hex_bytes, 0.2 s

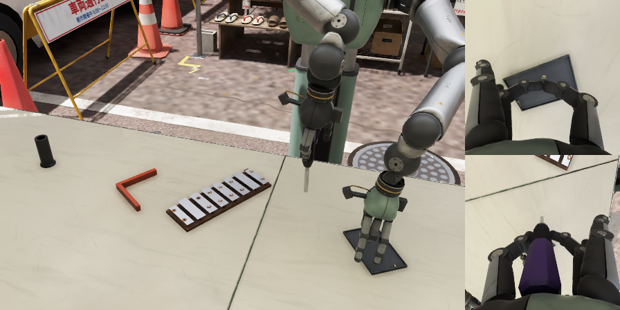R 191 578 891, -4 100 7, 44 -5 90, 21, tips 0 -22 144, 23 87 142, 0 17 145, -23 78 145. L 334 762 787, -18 98 1, 17 3 98, 0, tips 0 9 128, 23 -87 141, 0 -5 130, -23 -77 145. Base. Camera 808, 0 56 83, 100 -1 0

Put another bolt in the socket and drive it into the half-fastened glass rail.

7FF8147BD7EC8189F5F368008008008008008008008008008008008009808BF7DC881B5179BFFF800800800800800800800800800800800800800800800
